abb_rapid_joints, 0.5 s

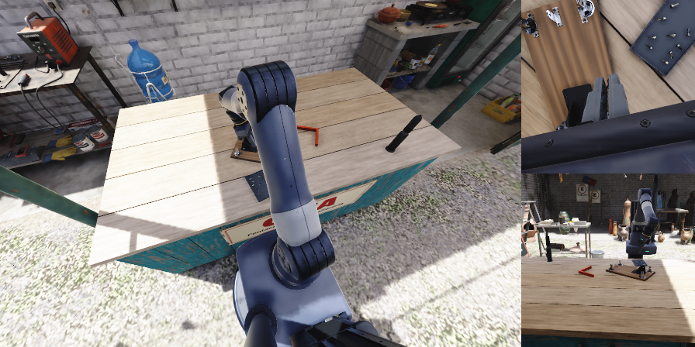R joints -6 46 70 -18 76 -50, 550 -14 901, -17 -32 -93, -88 47 0, 6. Torso joints 455. Base. Camera 10 131 1469, 54 -18 -82, -31 -95 0
MoveAbsJ [-6.1,45.8,70.4,-17.9,76.1,-49.6], vmax, fine, tool0;
g_MoveTo 5.7;
Set_torso [455.0];
Set_base [0.0,0.0,0.0];

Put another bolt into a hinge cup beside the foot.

MoveAbsJ [1.8,50.7,60.1,-0.6,68.8,-62.8], vmax, fine, tool0;
g_MoveTo 0.2;
